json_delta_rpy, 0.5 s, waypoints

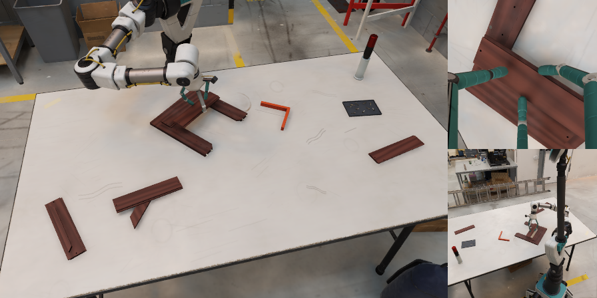R 459 -230 831, -13 27 -95, 14 -95 -29, 55, tips 0 -32 199, 30 17 200, -30 18 200. Base. Camera 1303 -908 1783, -47 46 -76, 69 73 1

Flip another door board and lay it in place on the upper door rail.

{"arm": {"position": {"x": 2.4, "y": 0.9, "z": -17.4}, "rotation": {"roll": -0.3, "pitch": -0.2, "yaw": 0.0}, "grip": 0.23, "thumb": {"thumb_x": 0.0, "thumb_y": 0.2, "thumb_z": 0.4}, "index": {"index_x": -43.0, "index_y": -7.8, "index_z": -14.0}, "middle": {"middle_x": 43.9, "middle_y": -7.2, "middle_z": -14.0}}, "base": {"forward": 0.0, "left": 0.1, "turn_left": 0.0}}
